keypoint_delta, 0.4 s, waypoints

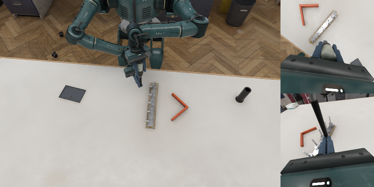R -29 915 610, 38 38 -84, -91 0 -41, 3. L -22 756 593, 11 97 -24, -92 0 -40, 32. Base. Camera 1035, -3 86 52, 100 3 0

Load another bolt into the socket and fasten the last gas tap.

R499501501506501503494501497 L500498500530499512471499487
